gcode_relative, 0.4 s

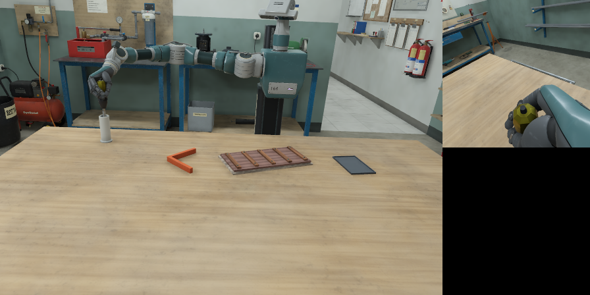R 412 -735 199, 64 39 -66, 50 -87 -4, 0, tips 15 40 121, 24 48 123, 6 50 123, -10 44 55, -22 42 51. Base. Camera 1684 -306 527, -92 2 -38, 1 100 4

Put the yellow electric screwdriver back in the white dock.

G91 G1 X0.0 Y-0.5 Z-9.7
M100 (thumb) 1.0 -0.4 -0.1
